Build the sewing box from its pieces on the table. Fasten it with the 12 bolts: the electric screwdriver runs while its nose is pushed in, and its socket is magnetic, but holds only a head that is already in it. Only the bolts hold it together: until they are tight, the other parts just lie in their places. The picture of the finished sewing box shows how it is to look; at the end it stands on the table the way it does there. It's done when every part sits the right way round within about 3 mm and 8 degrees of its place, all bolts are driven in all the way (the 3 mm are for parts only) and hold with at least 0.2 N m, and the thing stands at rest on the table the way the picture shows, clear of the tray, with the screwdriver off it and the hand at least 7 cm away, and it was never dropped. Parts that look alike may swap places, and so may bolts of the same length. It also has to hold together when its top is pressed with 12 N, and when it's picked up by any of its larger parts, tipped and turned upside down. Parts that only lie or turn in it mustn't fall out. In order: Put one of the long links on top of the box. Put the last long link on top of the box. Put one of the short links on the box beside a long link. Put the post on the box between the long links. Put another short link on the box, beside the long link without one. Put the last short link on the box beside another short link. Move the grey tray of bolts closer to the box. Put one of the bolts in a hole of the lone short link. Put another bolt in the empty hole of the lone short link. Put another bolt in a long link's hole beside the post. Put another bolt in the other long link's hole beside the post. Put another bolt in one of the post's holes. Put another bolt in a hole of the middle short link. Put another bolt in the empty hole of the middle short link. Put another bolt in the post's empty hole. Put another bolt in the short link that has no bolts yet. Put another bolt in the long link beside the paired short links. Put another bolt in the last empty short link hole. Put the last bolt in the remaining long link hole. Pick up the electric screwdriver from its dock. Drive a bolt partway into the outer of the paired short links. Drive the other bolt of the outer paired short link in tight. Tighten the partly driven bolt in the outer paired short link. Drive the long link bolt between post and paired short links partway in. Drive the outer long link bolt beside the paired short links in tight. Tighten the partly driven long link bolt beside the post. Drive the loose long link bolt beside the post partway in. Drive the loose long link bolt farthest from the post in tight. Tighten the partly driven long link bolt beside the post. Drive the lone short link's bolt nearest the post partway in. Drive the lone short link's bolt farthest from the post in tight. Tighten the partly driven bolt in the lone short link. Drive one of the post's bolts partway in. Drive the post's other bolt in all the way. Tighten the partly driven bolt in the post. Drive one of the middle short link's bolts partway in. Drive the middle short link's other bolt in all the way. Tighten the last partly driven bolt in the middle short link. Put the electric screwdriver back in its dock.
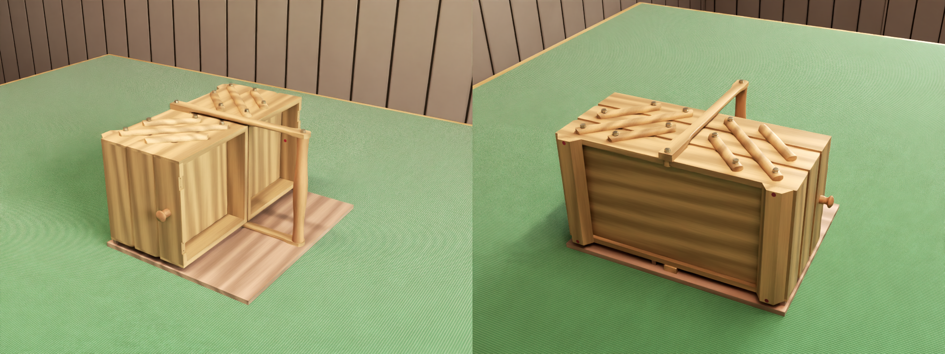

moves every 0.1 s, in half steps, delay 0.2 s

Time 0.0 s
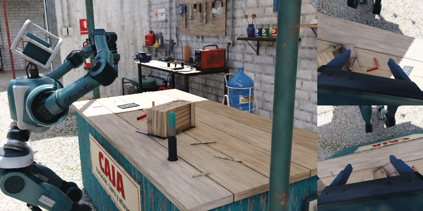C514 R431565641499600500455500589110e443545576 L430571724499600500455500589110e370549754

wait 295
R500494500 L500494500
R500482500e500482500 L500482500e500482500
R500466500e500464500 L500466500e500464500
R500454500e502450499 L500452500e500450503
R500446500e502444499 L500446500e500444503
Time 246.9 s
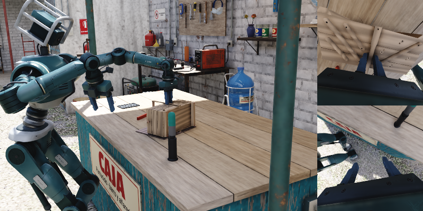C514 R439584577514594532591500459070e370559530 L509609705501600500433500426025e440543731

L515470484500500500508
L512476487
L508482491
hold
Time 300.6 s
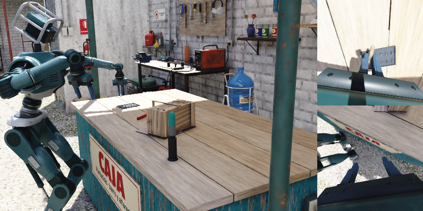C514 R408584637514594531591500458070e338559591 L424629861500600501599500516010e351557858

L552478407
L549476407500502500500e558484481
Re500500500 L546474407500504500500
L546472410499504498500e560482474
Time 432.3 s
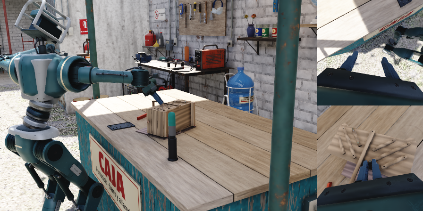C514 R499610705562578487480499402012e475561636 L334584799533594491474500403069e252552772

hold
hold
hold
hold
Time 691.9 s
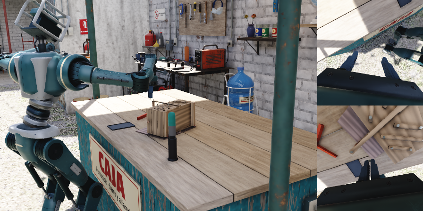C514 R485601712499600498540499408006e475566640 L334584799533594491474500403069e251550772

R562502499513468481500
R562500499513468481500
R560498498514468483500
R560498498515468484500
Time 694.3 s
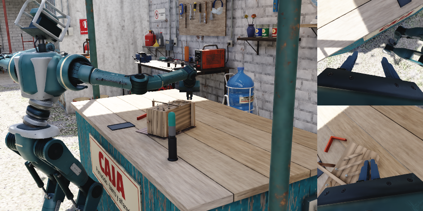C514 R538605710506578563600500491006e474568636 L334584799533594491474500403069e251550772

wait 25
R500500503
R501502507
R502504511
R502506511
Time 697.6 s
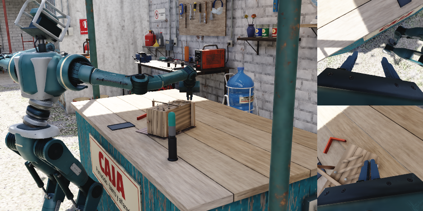C514 R538607713506578563600500491006e474569639 L334584798533594491474500403069e251550772

R501506502
R500508500
R499508498
R500500500
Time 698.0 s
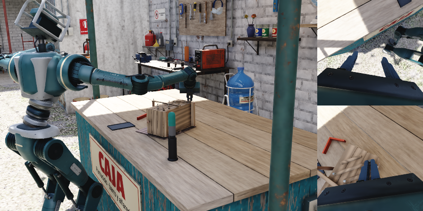C514 R538608713506578563600500491006e474569639 L334584799533594491474500403069e251550772

hold
hold
hold
hold
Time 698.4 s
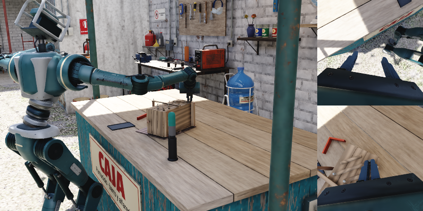C514 R538608713506578563600500491006e474569639 L334584799533594491474500403069e251550772

hold
hold
hold
hold
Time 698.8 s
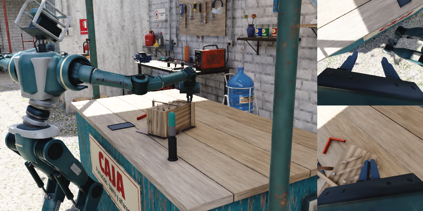C514 R538608713506578563600500491006e474569639 L334584799533594491474500403069e251550772

hold
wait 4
R500498500
hold
hold
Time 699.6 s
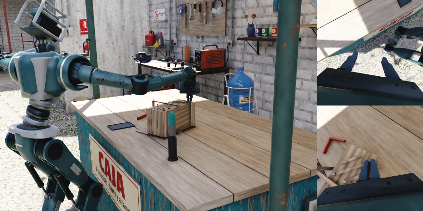C514 R538608713506578563600500491006e474569639 L334584799533594491474500403069e251550772

R499498498
R499500498
R500502500
R500504500
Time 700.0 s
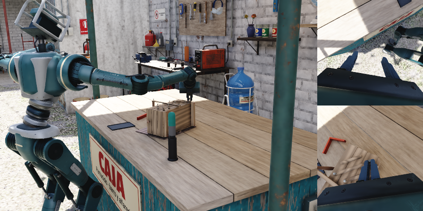C514 R538608713506578563600500491006e474569639 L334584799533594491474500403069e251550772

R500506500
R500508500
R500508500
R500506500
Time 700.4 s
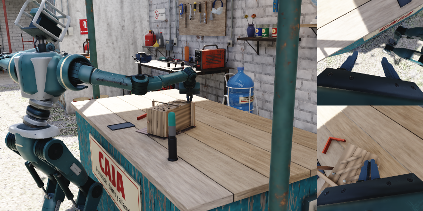C514 R538609713506578563600500491006e474570639 L334584798533594491474500403069e251550772

R499506498
hold
hold
R500498500
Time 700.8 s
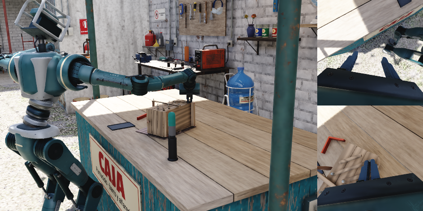C514 R538610713506577563600500491006e474570639 L334584799533594491474500403069e251550772

hold
hold
hold
hold
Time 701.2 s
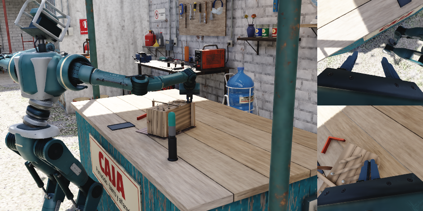C514 R538610713506578563600500491006e474570639 L334584799533594491474500403069e251550772

R500500500
hold
hold
hold
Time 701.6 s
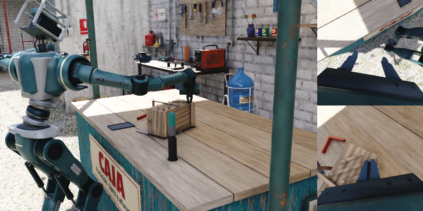C514 R538610713506578563600500491006e474570639 L334584799533594491474500403069e251550772

hold
hold
hold
hold
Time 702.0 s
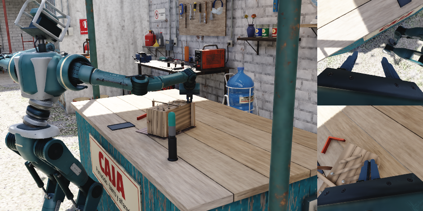C514 R538610713506578563600500491006e474570639 L334584799533594491474500403069e251550772

R500500500500500500515
R500500500500500500506
hold
hold
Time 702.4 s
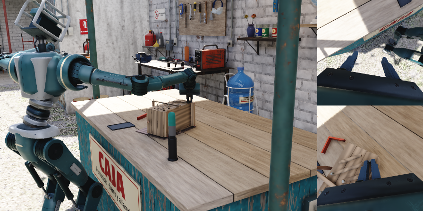C514 R538610713506578563600500491012e474570639 L334584799533594491474500403069e251550772

hold
hold
hold
hold
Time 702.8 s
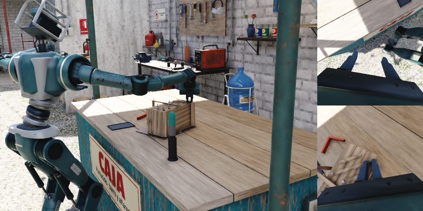C514 R538610713506578563600500491012e474570639 L334584799533594491474500403069e251550772

hold
hold
hold
hold
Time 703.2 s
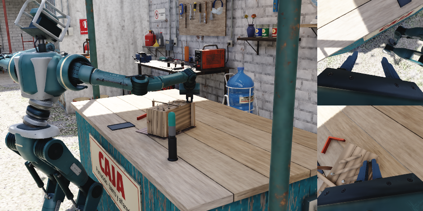C514 R538610713506578563600500491012e474570639 L334584799533594491474500403069e251550772

hold
hold
hold
hold
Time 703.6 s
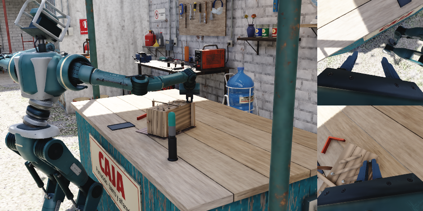C514 R538610713506578563600500491012e474570639 L334584799533594491474500403069e251550772

hold
hold
hold
hold
